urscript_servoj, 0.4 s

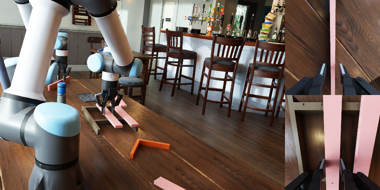R joints 37 21 112 133 90 -46, 411 15 813, 0 0 -100, 99 -11 0, 34. L joints -61 6 132 138 90 -11, 375 710 814, 0 0 -100, -77 64 0, 32. Camera -118 -1096 1239, 52 81 -27, 85 -52 10
servoj([0.6475, 0.3704, 1.9509, 2.3297, 1.5668, -0.8082]) # right
rq_move(153) # right
servoj([-1.0620, 0.1052, 2.3022, 2.4048, 1.5702, -0.1895]) # left
rq_move(158) # left

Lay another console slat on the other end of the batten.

servoj([0.6473, 0.3722, 1.9501, 2.3294, 1.5664, -0.8093]) # right
rq_move(195) # right
servoj([-1.0636, 0.1244, 2.3119, 2.4357, 1.5701, -0.1906]) # left
